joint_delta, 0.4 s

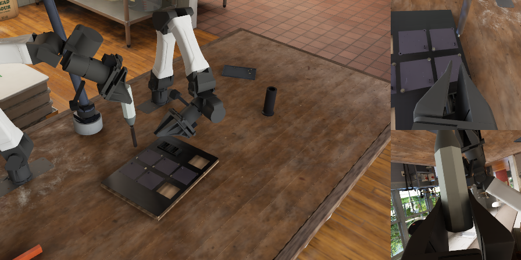R joints 43 -22 106 39 74 -7, 277 -41 267, 40 75 -53, -87 49 5, 34. L joints 16 11 124 41 32 94, 299 56 103, -20 -82 -54, -97 24 -1, 12. Camera 1034 -653 883, -51 62 -60, 75 66 4

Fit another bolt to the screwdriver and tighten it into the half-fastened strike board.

R494441556530602539490 L595590438412483582500
